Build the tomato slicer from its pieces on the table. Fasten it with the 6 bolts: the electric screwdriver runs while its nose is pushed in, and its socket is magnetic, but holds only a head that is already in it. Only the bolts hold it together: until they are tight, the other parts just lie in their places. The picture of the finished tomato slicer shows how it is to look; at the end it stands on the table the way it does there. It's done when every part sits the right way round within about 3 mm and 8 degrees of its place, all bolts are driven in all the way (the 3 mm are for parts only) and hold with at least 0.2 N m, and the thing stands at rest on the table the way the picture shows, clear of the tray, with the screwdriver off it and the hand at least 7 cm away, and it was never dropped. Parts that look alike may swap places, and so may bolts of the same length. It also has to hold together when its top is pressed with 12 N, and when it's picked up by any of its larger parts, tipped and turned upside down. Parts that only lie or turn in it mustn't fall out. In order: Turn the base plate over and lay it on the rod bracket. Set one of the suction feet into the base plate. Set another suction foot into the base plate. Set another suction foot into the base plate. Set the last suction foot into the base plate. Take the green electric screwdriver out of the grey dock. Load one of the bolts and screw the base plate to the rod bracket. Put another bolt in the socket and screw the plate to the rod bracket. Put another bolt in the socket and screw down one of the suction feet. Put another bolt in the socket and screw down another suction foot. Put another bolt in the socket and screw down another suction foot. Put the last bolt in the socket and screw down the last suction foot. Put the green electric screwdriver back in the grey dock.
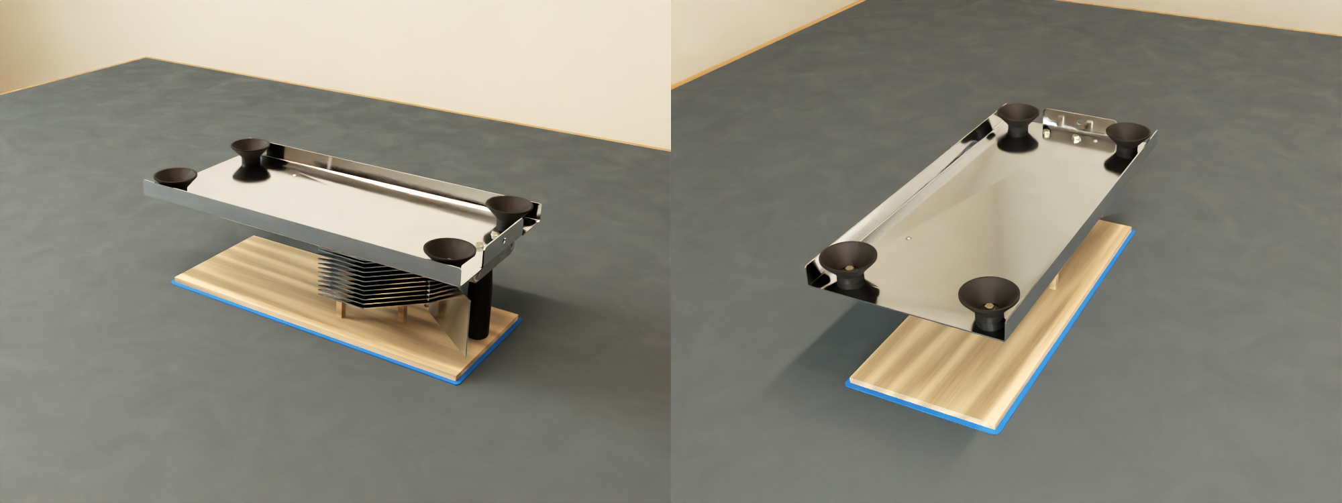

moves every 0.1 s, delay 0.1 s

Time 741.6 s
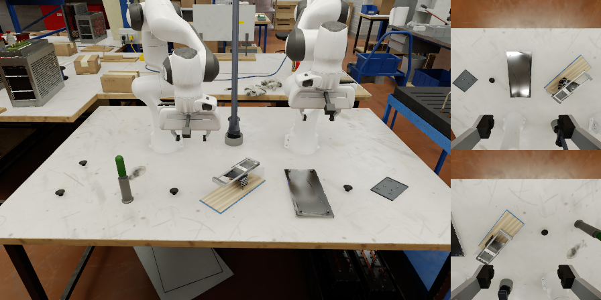C530 R472618477500600500400500502080e429534584 L576601479500600499400500502080e600532596

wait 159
R501501501 L500502500500499500460
R504503505500502500500 L499507499500496500460
R508506512500504500500 L498516498500491500460
R513511520500507500500 L498528497500484500460
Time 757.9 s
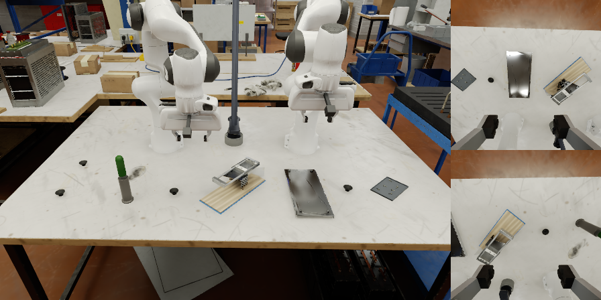C530 R473619478500600500400500504080e429534585 L576603479500600499400500498062e600532595

R518515527500510500500 L498538496500479500469
R522518532500512500500 L497545495500475500500
R524520535500512500500 L496549494500472500500
R524521536500513500500 L497551494500471500500
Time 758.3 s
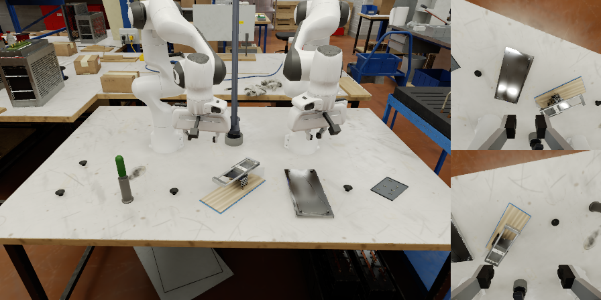C530 R481626490500600500402500520080e429533590 L575619477500600500406500465024e599532590

R525522537500513500500 L498551495499471500500
R525521538500513500500 L497551495499471500500
R525521539500513500500 L497552495499471500500
R525522539500513500500 L497552495499471500500
